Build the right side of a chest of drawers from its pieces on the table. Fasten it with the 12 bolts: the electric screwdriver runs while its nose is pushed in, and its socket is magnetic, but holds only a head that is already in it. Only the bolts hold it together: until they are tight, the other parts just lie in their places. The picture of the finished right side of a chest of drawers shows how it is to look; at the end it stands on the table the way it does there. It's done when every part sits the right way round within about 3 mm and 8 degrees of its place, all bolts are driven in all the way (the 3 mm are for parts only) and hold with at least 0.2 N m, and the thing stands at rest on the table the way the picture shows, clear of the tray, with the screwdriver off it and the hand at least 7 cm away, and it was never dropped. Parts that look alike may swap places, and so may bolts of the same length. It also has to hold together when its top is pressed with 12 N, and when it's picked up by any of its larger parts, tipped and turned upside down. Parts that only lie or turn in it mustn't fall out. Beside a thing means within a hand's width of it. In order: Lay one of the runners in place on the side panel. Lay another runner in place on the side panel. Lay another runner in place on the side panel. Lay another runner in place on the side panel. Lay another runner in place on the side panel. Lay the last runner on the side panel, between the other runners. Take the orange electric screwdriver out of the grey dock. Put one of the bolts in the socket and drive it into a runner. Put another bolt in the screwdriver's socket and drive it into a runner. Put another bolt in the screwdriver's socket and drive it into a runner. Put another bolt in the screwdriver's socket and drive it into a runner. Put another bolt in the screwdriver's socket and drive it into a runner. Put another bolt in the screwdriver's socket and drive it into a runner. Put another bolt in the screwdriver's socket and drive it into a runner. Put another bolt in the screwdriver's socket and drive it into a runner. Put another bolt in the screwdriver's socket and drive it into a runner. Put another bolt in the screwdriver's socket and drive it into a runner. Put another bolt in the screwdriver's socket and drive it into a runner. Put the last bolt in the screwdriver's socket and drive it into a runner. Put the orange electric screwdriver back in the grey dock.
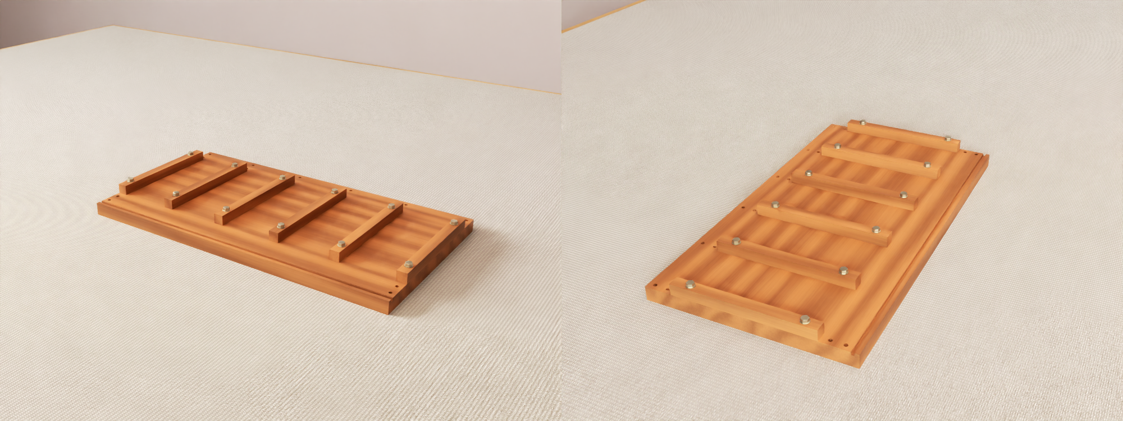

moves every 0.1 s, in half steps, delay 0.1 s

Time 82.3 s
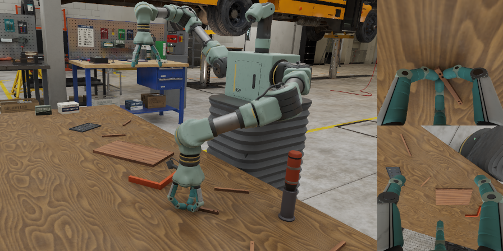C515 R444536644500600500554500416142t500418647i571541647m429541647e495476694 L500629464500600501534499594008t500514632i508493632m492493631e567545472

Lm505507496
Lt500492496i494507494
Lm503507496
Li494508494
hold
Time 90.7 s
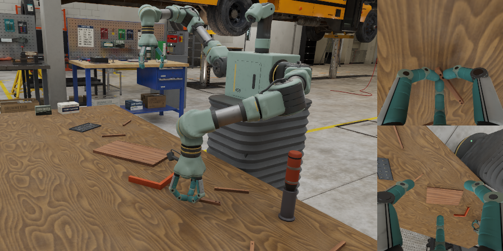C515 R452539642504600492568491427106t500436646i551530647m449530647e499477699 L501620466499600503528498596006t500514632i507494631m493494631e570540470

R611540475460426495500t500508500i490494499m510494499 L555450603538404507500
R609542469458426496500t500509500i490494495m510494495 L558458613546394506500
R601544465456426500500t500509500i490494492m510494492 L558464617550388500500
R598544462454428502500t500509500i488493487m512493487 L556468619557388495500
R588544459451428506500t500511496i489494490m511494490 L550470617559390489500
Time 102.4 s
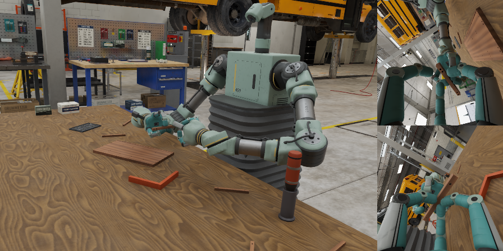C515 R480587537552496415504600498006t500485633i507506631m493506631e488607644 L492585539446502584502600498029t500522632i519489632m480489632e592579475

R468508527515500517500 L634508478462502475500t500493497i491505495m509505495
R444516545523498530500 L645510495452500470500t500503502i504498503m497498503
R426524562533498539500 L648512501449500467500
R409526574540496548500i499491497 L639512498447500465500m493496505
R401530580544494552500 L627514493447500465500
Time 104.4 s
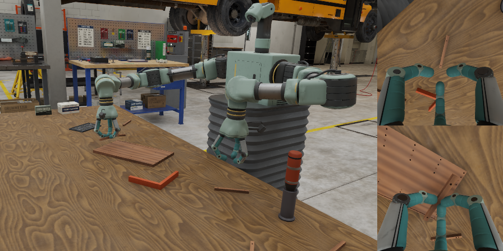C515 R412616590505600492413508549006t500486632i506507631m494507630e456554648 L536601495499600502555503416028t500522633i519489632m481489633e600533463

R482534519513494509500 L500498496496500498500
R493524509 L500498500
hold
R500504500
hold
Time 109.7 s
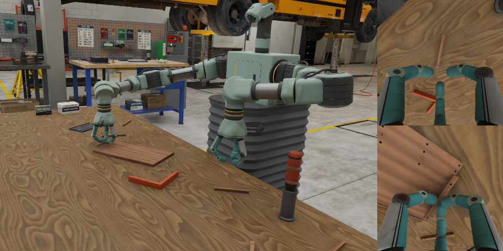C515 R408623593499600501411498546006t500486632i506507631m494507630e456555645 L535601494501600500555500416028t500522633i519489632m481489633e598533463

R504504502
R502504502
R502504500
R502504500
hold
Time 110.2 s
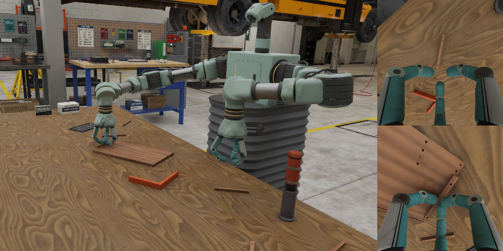C515 R408624594496600502411496546006t500486632i506507631m494507630e456556645 L535601494501600500555500416028t500522633i519489632m481489633e598533463

R502502502
R502502502
R502502502
R504502502
R504502500
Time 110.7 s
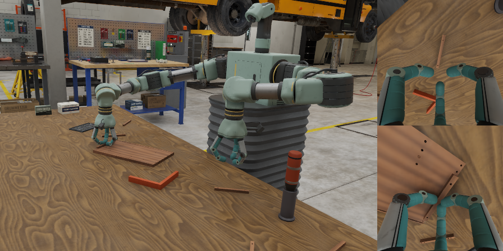C515 R408625594496600502411496546006t500486632i506507631m494507630e456556645 L535601494501600500555500416028t500522633i519489632m481489633e598533463

hold
hold
R502498502
hold
hold
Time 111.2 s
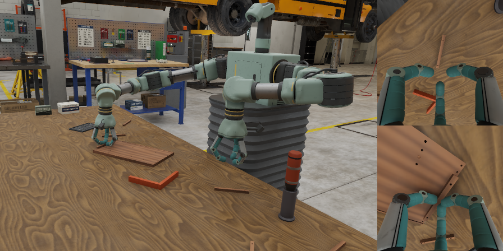C515 R408625594496600502411496546006t500486632i506507630m494507630e456557645 L535601494501600500555500416028t500522633i519489632m481489633e598533463

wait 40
Rt500507496i496495496m504495496
Rt500502499i498498499m501498499
R504496500t500499500i501500500m499500500
Rt500498500i502501500m498501500
Rt500497500i503502500m497502500
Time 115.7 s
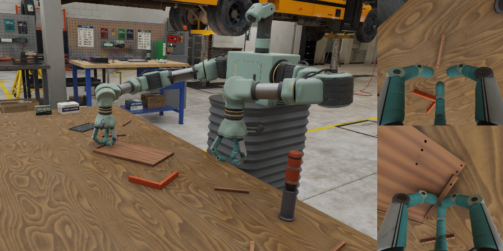C515 R408625594496600502411496546007t500485633i507507631m493507630e456556645 L535601494501600500555500416028t500522633i519489632m481489633e598533463

Rt500496500i504502500m496502500
Rt500495500i509503501m492503501
Rt500498500m493502502
Ri506501502m494501502
hold
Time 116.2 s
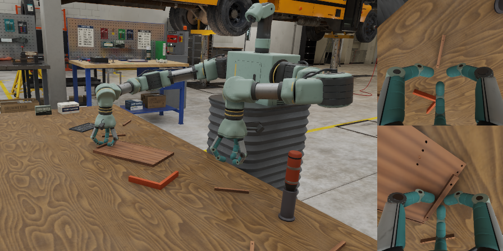C515 R408625593497600502411496546021t500479633i514510631m486510631e456556645 L535601494501600500555500416028t500522633i519489632m481489633e598533463

hold
hold
R502498502
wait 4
R502494502
R502490502
R502480502
R502470500
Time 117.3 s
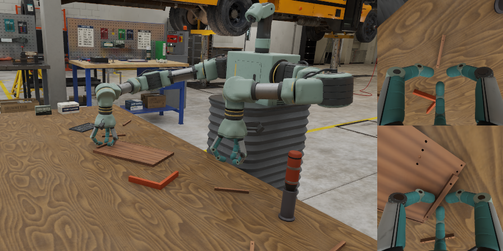C515 R408625594496600502411496546024t500480633i517510633m483510632e456556645 L535601494501600500555500416028t500522633i519489632m481489633e598533463

R502470500
R502476500
hold
hold
hold
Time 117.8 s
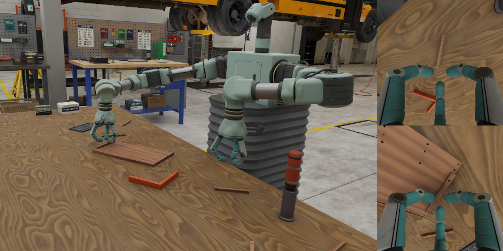C515 R408621593496600502411496546024t500480633i517510633m483510632e456554646 L535601494501600500555500416028t500522633i519489632m481489633e598533463

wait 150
R502496502t500498500i502501500m498501501
R502494502 L502494502
R502488502m498501500 L502488500
R506474505 L500470500
R514458505 L498446500
R535444511 L498414500
R559438515 L498390500
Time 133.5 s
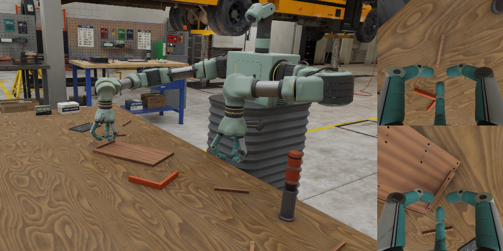C515 R408618594496600502411496546028t500478633i519511633m481511632e455552647 L535598494501600500555500416028t500522633i519489632m481489633e598531463

R588444526 L496372498
R612454532500500500500 L494362495
R627464535 L494362495
R636470534e514502575 L496366498
R640472534 L496386500e493434515
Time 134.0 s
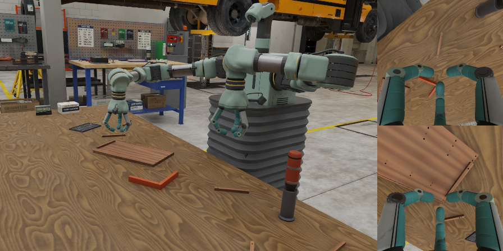C515 R424608598495600502411495546028t500478633i519511633m481511632e456548661 L534575493500600500555500416028t500522633i519489632m481489633e598520465

R640472534 L498410500
R637470536 L498440500
R629474535 L500466500
R610478530 L502484500
R586482522
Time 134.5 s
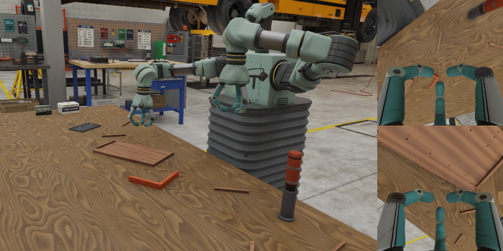C515 R450603605495600502411495546028t500478633i519511633m481511632e459547674 L533558492501600500554500416028t500522633i519489632m481489633e598510467

R557488513
R534492507
R516496505
hold
hold
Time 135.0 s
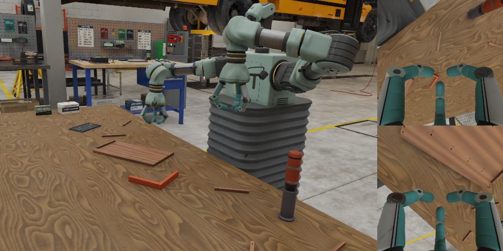C515 R462601607496600502411495546028t500478633i519511633m481511632e460547676 L533557492501600500555500416028t500522633i519489632m481489633e598509467

hold
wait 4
B500505500
B500515500
B499527500
B499537500
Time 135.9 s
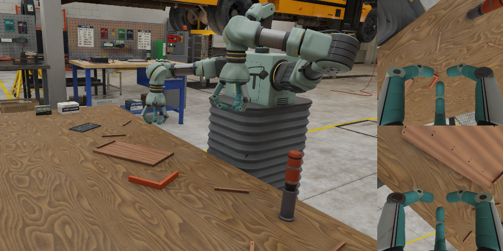C515 R463601607497600501411496546028t500478633i519511633m481511632e461547674 L534557492501600499555499416028t500522633i519489632m481489633e599509465

B499547501
B499556501
B499563501
B499567500
B499570500
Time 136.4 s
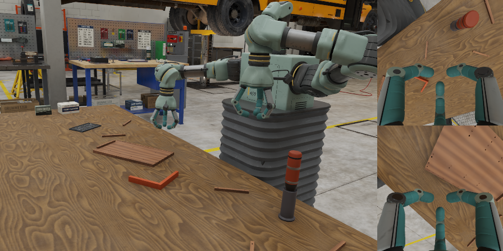C515 R475601588496600502411496546028t500478633i519511633m481511632e474547654 L546557473501600500555499416028t500522633i519489632m481489633e613510445

B499571500
B499571501
B498569501
B498565501
B499558501
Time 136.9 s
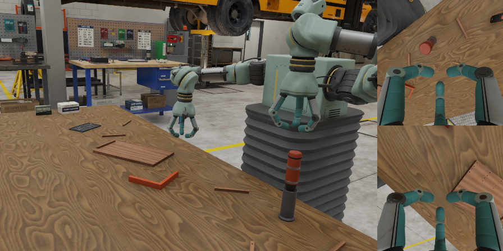C515 R497601556496600502411496546028t500478633i519511633m481511632e494547625 L568557441501600500555500416028t500522633i519489632m481489633e633509416

B499550501
B499541500
B499531500
B500520500
B500509500
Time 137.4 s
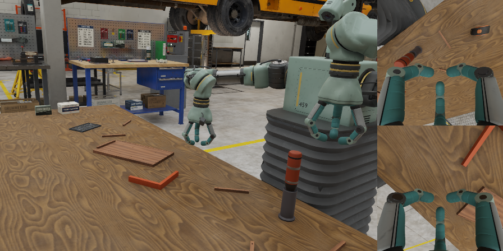C515 R510601537496600502411495546028t500478633i519511633m481511632e508547605 L581558422501600500555500416028t500522633i519489632m481489633e646509396

hold
L497496506
R502498502
hold
hold
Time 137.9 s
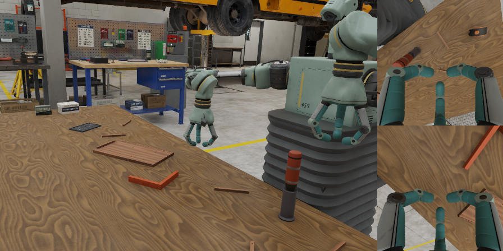C515 R511601535496600502411496546028t500478633i519511633m481511632e509547603 L583557420501600500555499416028t500522633i519489632m481489633e648509394

hold
hold
hold
hold
hold
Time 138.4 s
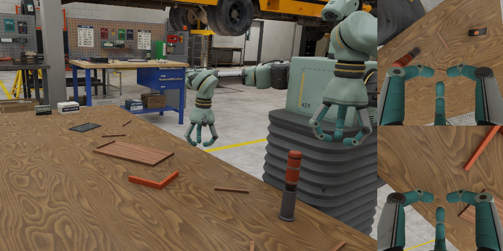C515 R512601534496600502411496546028t500478633i519511633m481511632e509547603 L583557419501600500555500416028t500522633i519489632m481489633e648509394

hold
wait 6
L502500502500502500500
L504502502500508500500
L504514500500522500500
L506526501500542500500
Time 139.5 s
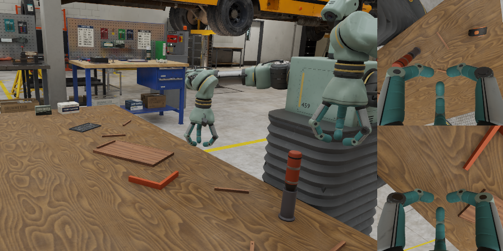C515 R511601534496600502411496546028t500478633i519511633m481511632e509547603 L583558419501600500554500416028t500522633i519489632m481489633e648510394

L508546501500568500500
L512560501500592500500
L514572501500610500500
L514578501500618500500
L514580503502622502500
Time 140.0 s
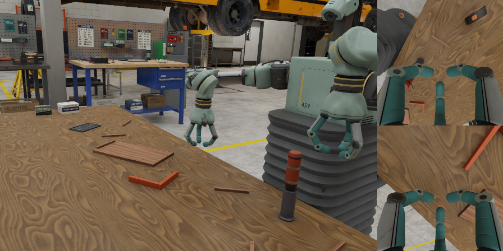C515 R511601534496600502411496546028t500478633i519511633m481511632e509547603 L584566419501600500512500401028t500522633i519489632m481489633e649513393

L514582503502622500500
L514582503502624500500
L514582505500624500500e502524496
L514582505500624502500
L516582505500624502500
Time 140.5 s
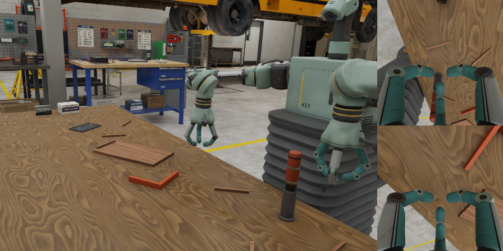C515 R511601534496600502411496546028t500478633i519511633m481511632e509547603 L586583420501600500435501424028t500522633i519489632m481489633e651520392

L514582503500624502500
L514582503500624500500
L514582503500624500500
L514582503500624500500e490522497
L514580503500622502500
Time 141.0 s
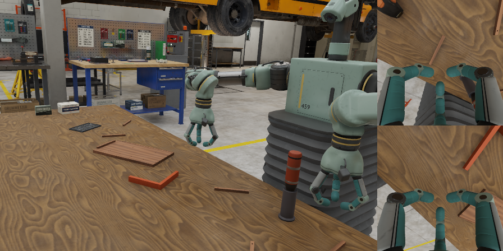C515 R512601534496600502411496546028t500478633i519511633m481511632e509547603 L589599420500600500400500497028t500522633i519489632m481489633e651525391

L514576503500616502500
L512566503500600502500
L510552503500582500500
L506534503500556500500
L504520502500532500500
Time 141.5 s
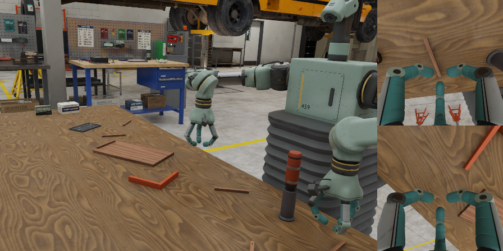C515 R512601534496600502411496546028t500478633i519511633m481511632e509547603 L591614420500600500424500565028t500522633i519489632m481489633e649529391

hold
hold
L502498500500502500500
hold
hold
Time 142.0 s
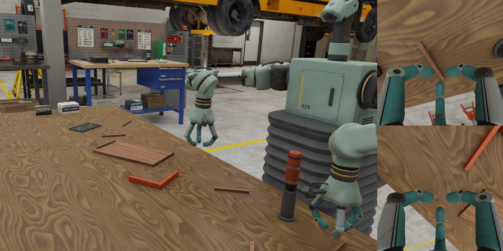C515 R511601534496600502411496546028t500478633i519511633m481511632e509547603 L591617421500600500434500575028t500522633i519489632m481489633e649530391

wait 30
L502500502
L506504503
L516514501
L526524502
L536536503500502500500
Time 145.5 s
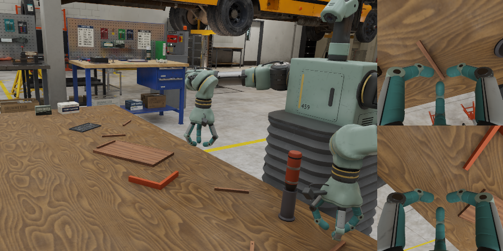C515 R511601534496600502411496546028t500478633i519511633m481511632e509547603 L592618420500600500435500576028t500522633i519489632m481489633e649530391

L540542503
L534542503
L524538502
L514530503
L506522503
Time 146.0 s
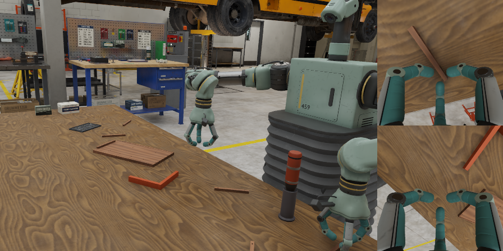C515 R512601534496600502411496546028t500478633i519511633m481511632e509547603 L598626421500600500435500576028t500522633i519489632m481489633e653535390

L502514500
hold
hold
hold
Lt500495500i496502500m504503500
hold
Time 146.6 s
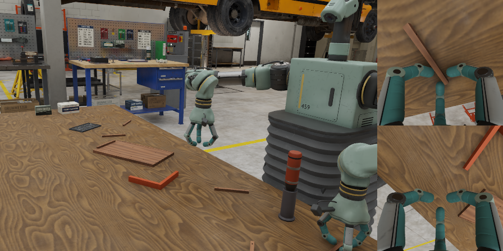C515 R512601534496600502411496546028t500478633i519511633m481511632e509547603 L598629421500600500435500576028t500522633i519489632m481489633e653537390

Lt500495500i496502500m504503500
Lt500496500i496502500m505502500
Lt500497500i496502500m505502500
Lt500496500i496502500
Lt500501500i496503500m500501500
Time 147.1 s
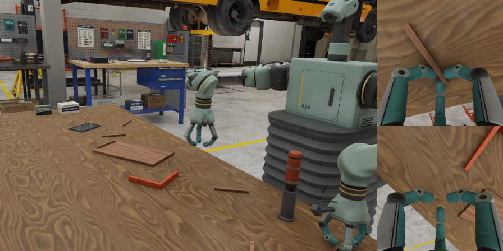C515 R511601534496600502411496546028t500478633i519511633m481511632e509547603 L598629421500600500435500576014t500516633i513492633m488492633e653537390

Li496503500m499500500
Li496503500
Lt500496498i498502498m504503498
Lt500492496i495504495m508505495
Lt500490494i493505492m511507492
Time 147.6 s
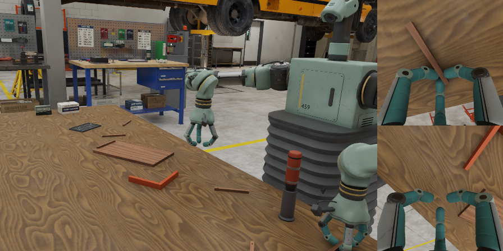C515 R511601534496600502411496546028t500478633i519511633m481511632e509547603 L598629421500600500435500576011t500516632i509494632m489493632e653537390

Lt500491495i493506493m508506494
Li493507494m507507495
Lm505507495
Lm506506495
Lm505506495
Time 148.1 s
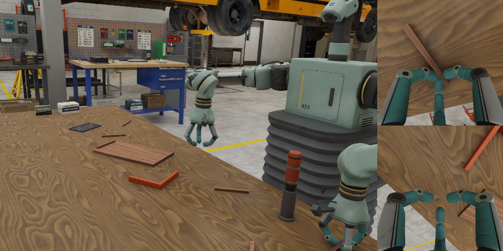C515 R511601534496600502411496546028t500478633i519511633m481511632e509547603 L598629421500600500435500576006t500514632i507494631m494494630e653537390

hold
hold
hold
hold
hold
hold
hold
hold
hold
hold
hold
hold
hold
hold
hold
hold
hold
hold
hold
hold
hold
hold
hold
hold
hold
hold
hold
Li493507493
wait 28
L502494502
L502484502
L502462502m505505496
L499434506502502502500
